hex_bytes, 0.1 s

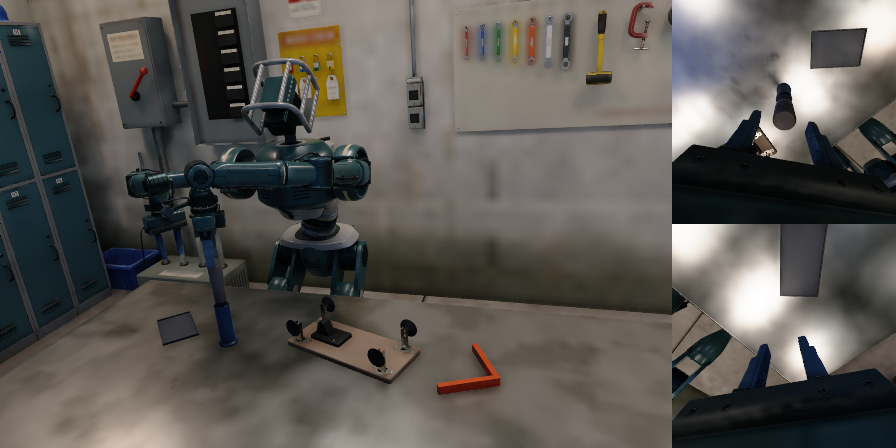R -535 495 1337, 0 100 0, -77 0 -64, 40. L -349 434 1111, -3 100 -1, -16 0 99, 62. Base. Camera 677, -3 32 95, 100 10 0

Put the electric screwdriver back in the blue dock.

800800800800800800A398038067C28008008006EE800800800
